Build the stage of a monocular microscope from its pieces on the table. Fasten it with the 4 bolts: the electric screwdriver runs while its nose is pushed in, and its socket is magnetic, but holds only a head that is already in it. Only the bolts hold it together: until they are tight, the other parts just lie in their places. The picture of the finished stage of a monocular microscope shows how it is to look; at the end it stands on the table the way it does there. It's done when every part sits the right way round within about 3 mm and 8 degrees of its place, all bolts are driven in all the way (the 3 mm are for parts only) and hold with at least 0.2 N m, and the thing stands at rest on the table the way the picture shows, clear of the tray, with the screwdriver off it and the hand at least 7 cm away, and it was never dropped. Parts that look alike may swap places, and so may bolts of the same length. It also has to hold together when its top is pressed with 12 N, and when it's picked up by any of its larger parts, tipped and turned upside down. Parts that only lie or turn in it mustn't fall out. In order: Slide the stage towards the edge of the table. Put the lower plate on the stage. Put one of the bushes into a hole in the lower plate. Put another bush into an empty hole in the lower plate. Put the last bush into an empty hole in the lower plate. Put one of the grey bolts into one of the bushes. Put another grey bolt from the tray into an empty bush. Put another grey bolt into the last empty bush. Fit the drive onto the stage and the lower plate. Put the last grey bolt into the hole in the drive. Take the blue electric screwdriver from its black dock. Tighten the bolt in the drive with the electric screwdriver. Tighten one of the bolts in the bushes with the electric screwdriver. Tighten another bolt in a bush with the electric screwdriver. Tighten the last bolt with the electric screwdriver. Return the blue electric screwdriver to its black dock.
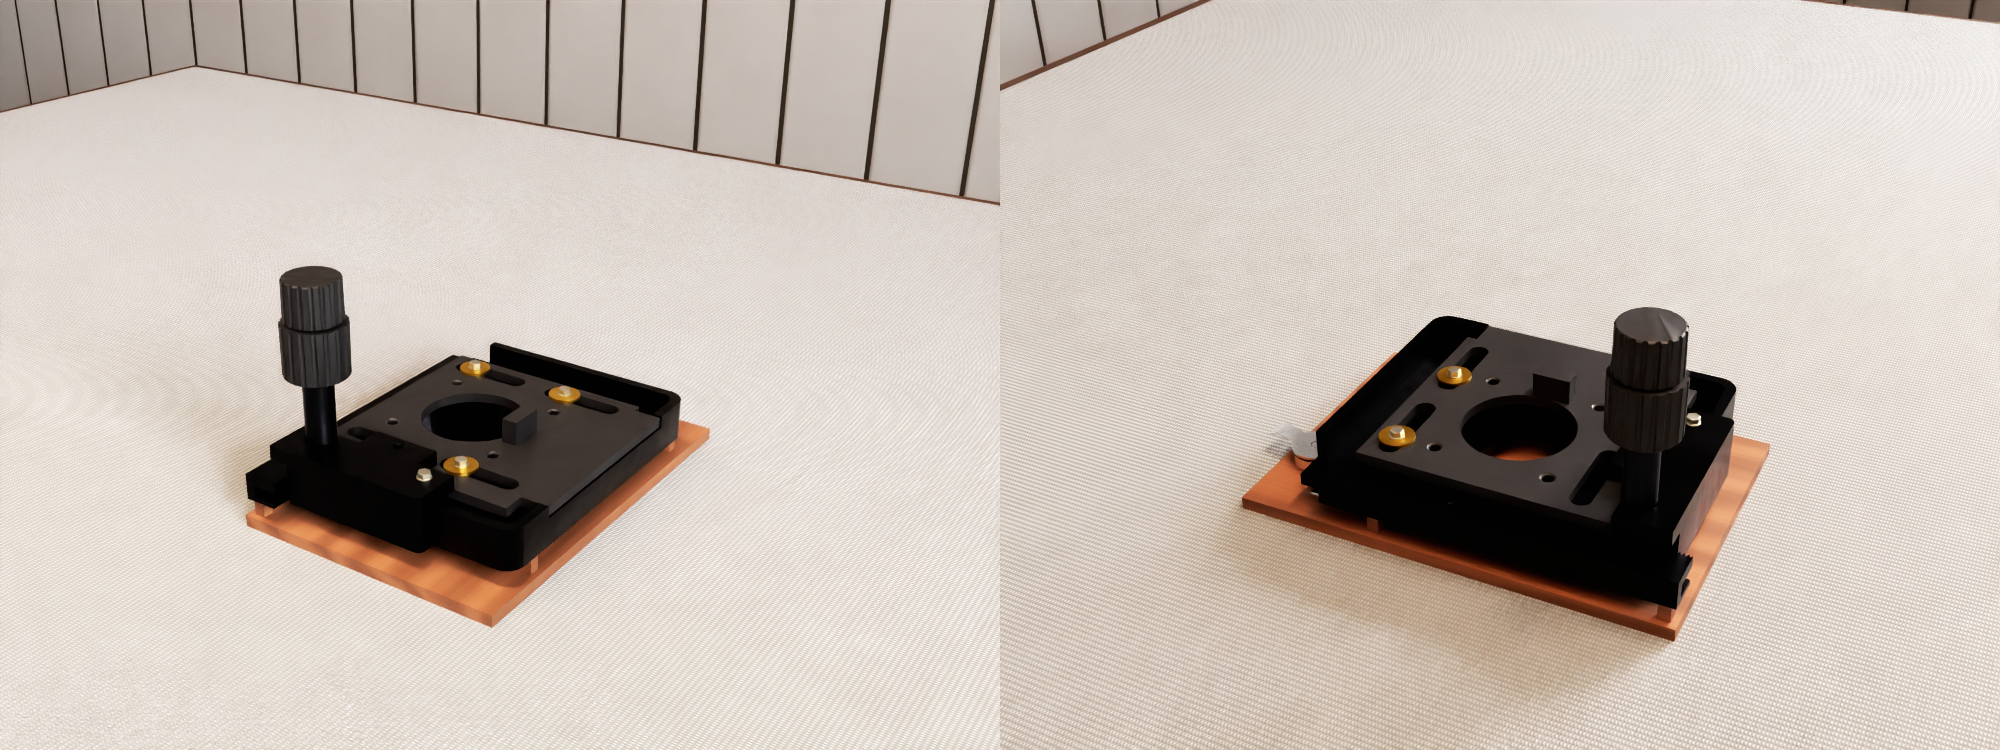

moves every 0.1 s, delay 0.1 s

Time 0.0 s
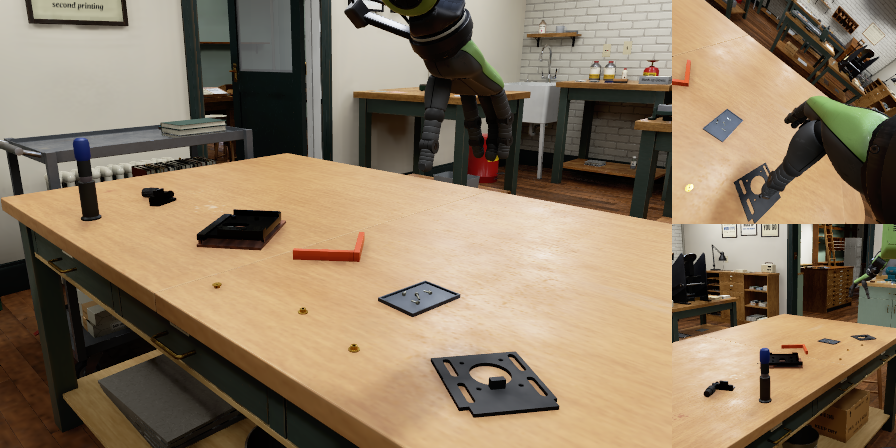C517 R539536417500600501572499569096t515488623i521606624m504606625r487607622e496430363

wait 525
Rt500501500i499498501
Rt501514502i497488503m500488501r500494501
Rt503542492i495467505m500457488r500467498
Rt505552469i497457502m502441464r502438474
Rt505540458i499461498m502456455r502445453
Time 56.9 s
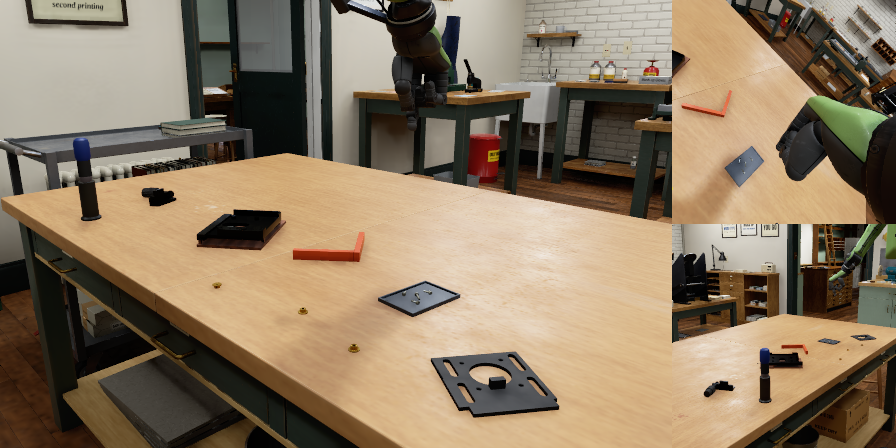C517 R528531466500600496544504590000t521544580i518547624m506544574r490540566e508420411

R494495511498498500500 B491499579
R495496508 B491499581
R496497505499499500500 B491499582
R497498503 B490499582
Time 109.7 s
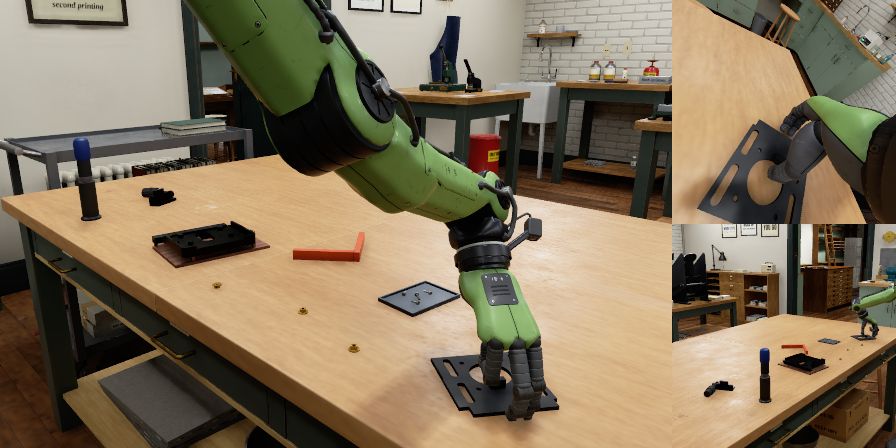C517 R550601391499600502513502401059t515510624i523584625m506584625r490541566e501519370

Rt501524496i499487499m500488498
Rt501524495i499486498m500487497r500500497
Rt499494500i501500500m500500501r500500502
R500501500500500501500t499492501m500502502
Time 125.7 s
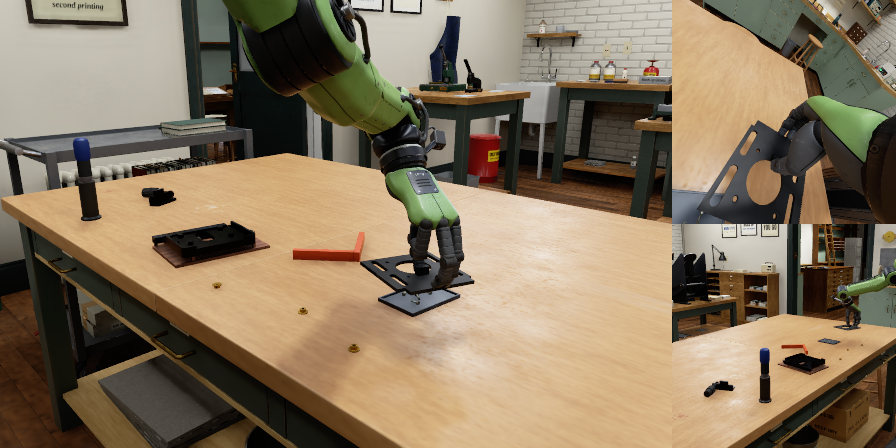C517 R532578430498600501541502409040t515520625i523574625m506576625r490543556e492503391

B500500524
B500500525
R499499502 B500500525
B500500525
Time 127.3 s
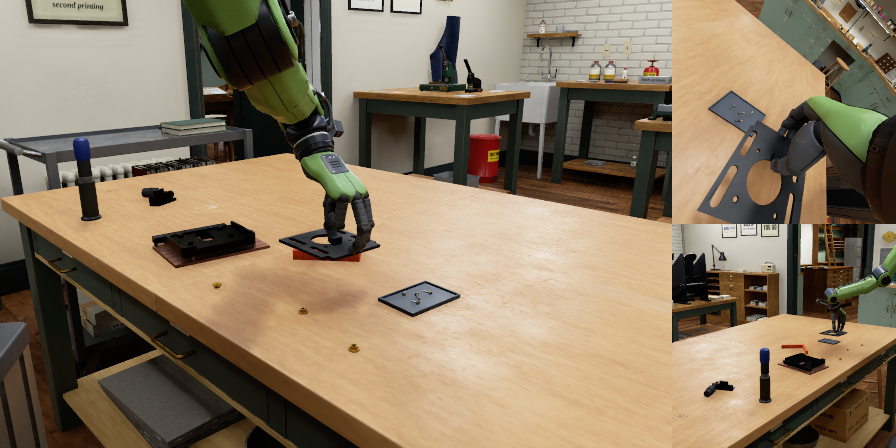C517 R503578463497600501566502425040t515520625i524574625m507576625r490543556e476503414

B500500524
B500500524
B500500524
B500500524
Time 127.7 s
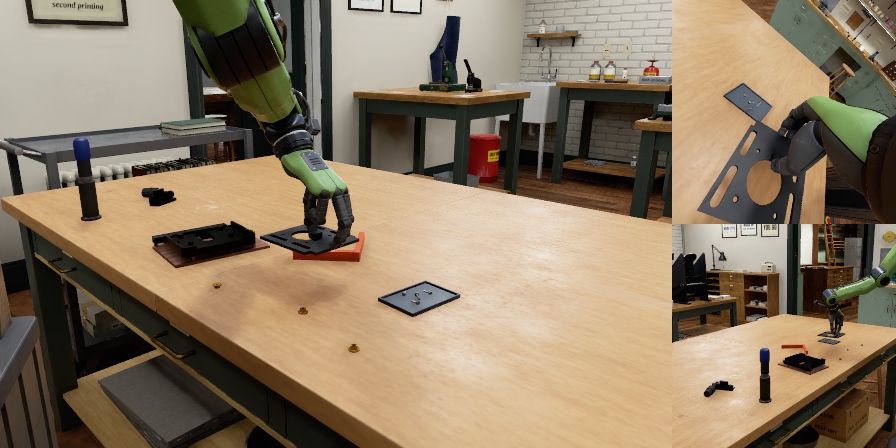C517 R495578469497600500572502430040t515520625i524574625m507576625r490543556e472503419

R499499501500500500500 B500500523
R500499500 B500500522
B500500521
R500500500 B500500521
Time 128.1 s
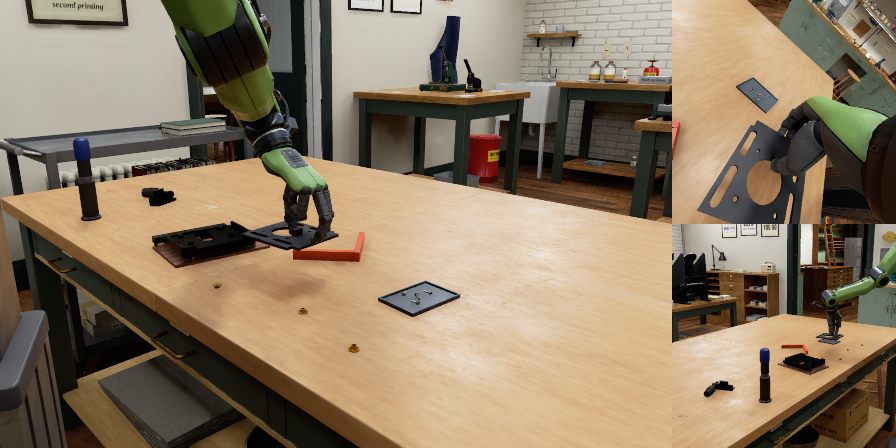C517 R487578474497600500576502435040t515520625i524574625m507576625r490543556e468503423

B500500521
B500500520
R500499501 B500500519
R500499500500501500500 B500500518
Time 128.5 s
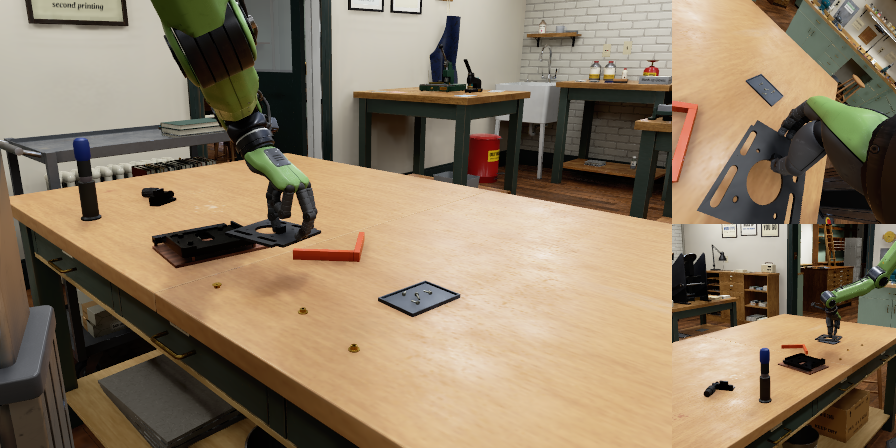C517 R480578479498600500580502440040t515520625i524574625m507576625r490543556e464503426

R500499500 B500500518
R499500500 B500500517
R500500500 B500500516
B500500515
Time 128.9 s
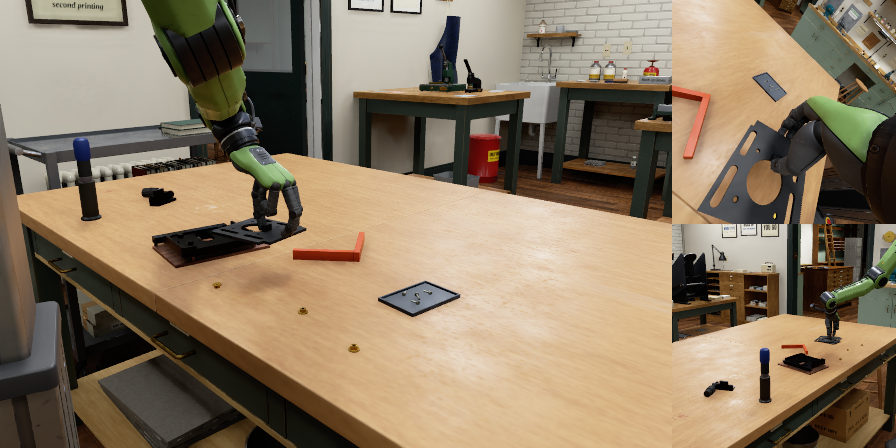C517 R474578482498600499582501443040t515520625i524574625m507576625r490543556e460503429

R501499500 B500500514
R501499500501501500500 B500500513
B500500512
R500499500 B500500512
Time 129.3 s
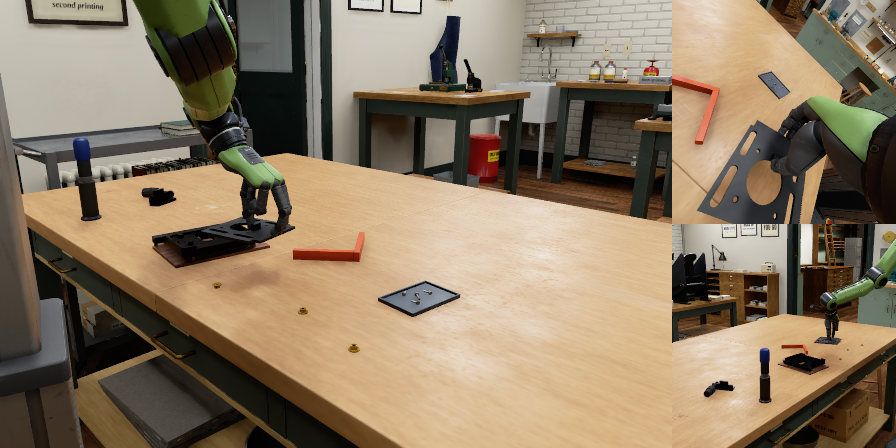C517 R470578484499600500584501446040t515520625i524574625m507576625r490543556e457503430

R500500500 B500500511
R500500500 B500500509
R500499500500501500500 B500500508
R501499500 B500500507
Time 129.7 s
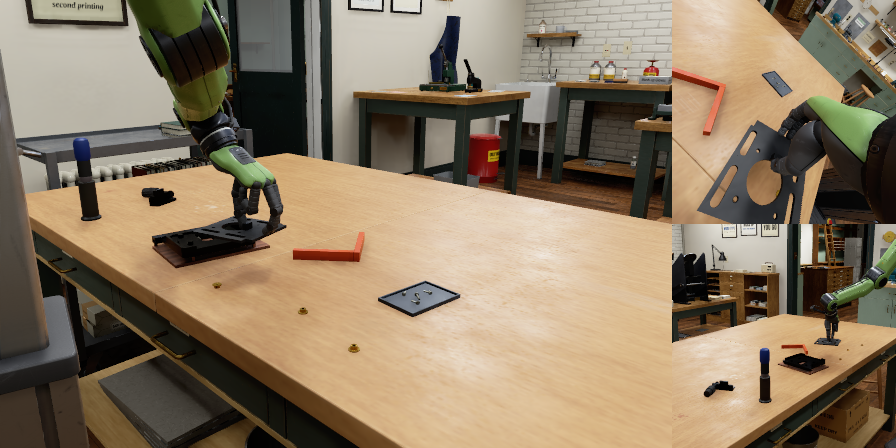C517 R466578486499600500586501449040t515520625i524574625m507576625r490543556e455503432

R501500500 B500500507
R501500500 B500500505
B500500504
R501499500 B500500503
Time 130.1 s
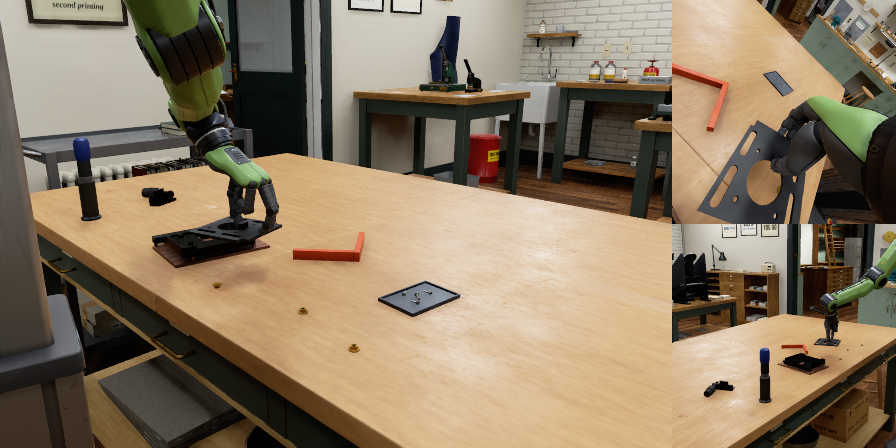C517 R465578487500600499586500450040t515520625i524574625m507576625r490543556e454503433

R501499500500501500500
R501499500
R500500500
R501500500 B501500500
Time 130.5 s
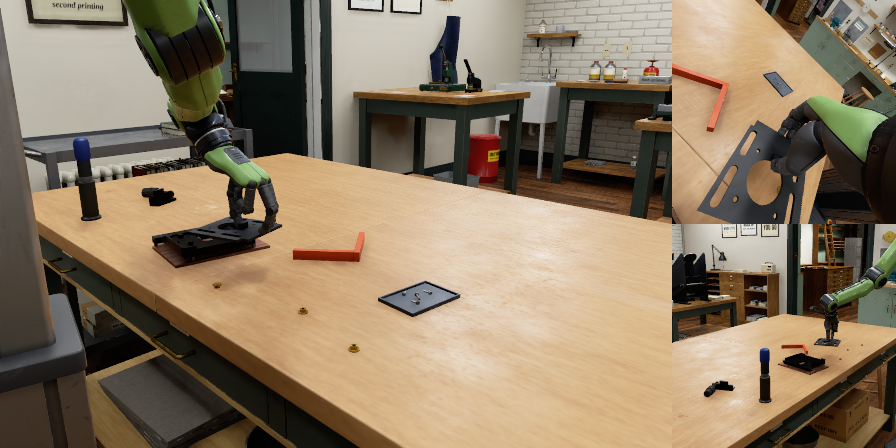C517 R465578487500600499586499449040t515520625i524574625m507576625r490543556e454502433

B503500499
R500499500t504530491 B504500498
R499499500500501500500 B505500498
R500499500 B505500497
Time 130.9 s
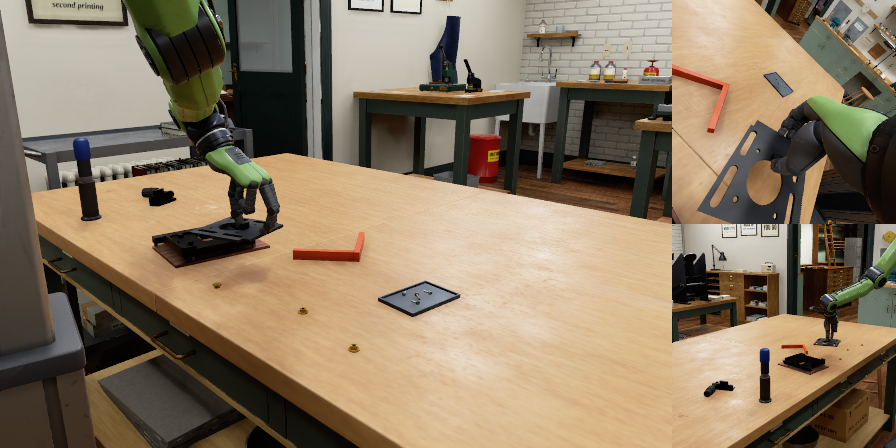C517 R465578487501600499586499449040t515520625i524574625m507576625r490543556e454502434

B507500497
Rt503530491 B508500496
R499500501 B509500496
R499500501 B509500496
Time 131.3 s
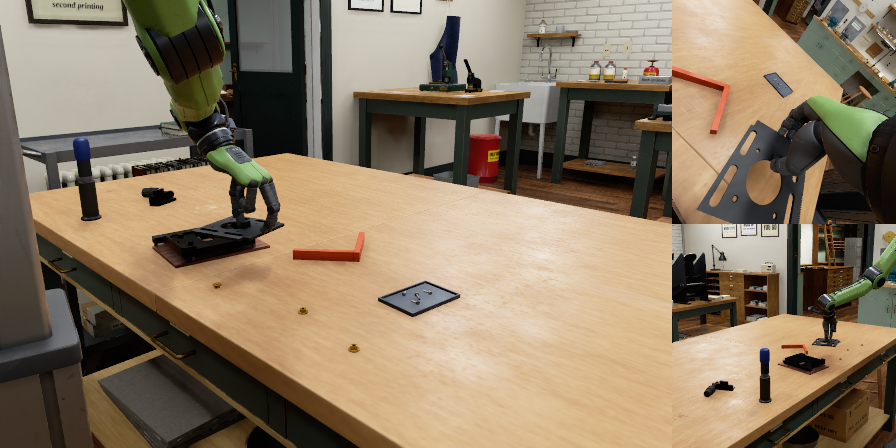C517 R465578489501600499585498448040t515520625i524574625m507576625r490543556e453502436

B510500496
R500499500 B511500495
B513500494
B513500494
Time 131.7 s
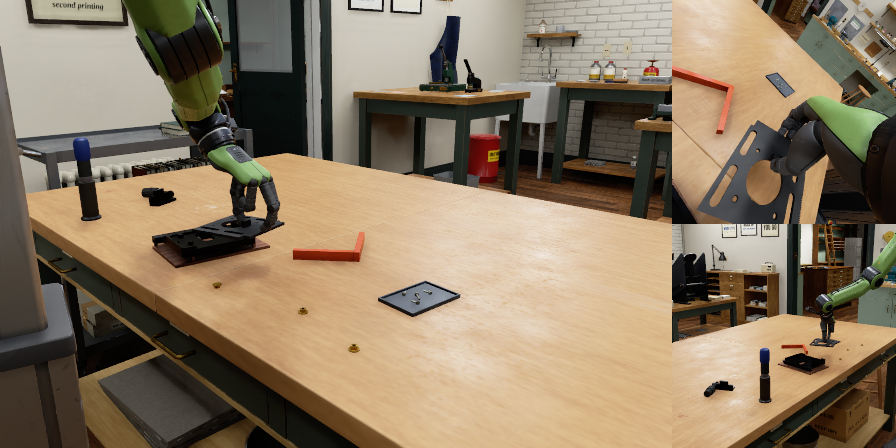C517 R465579492501600499585498447040t515520625i524574625m507576625r490543556e452502440

B514500494
B514500494
R499499500 B515500494
B516500494
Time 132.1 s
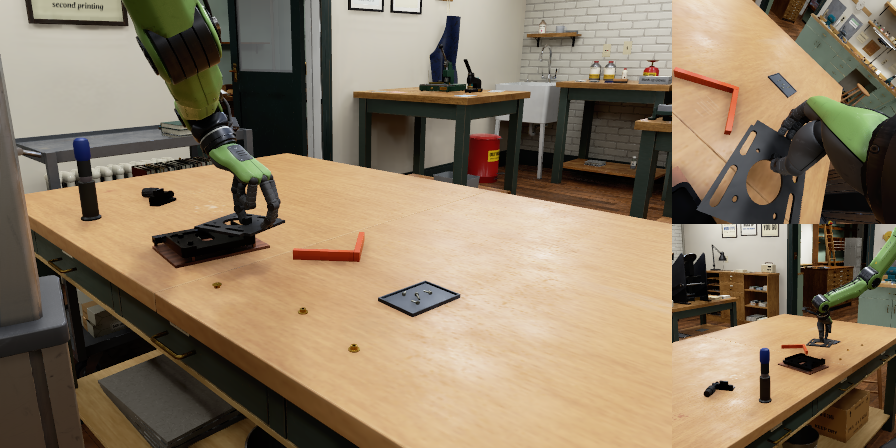C517 R465579496501600499584498445040t515520625i524574625m507576625r490543556e450502444

R500499500 B516500493
B516500493
B517500493
B518500493
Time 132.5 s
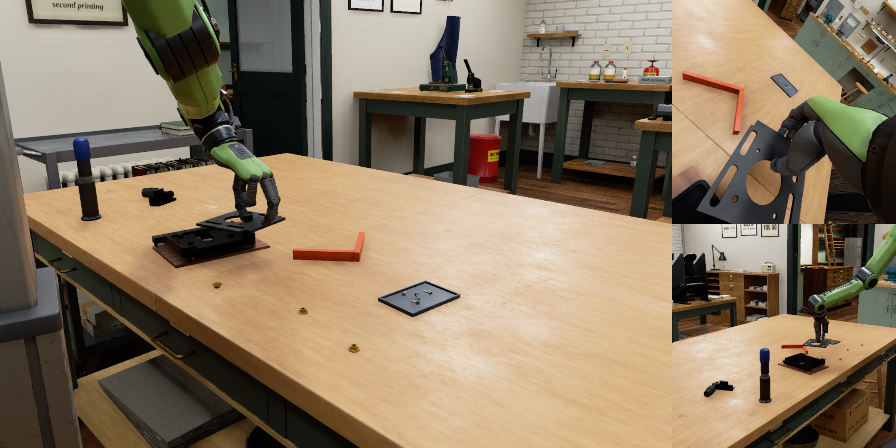C517 R465579501501600499583498444040t515520625i524574625m507576625r490543556e449502449

R499499501500501500500 B517500492
B517500492
B518500492
B518500493
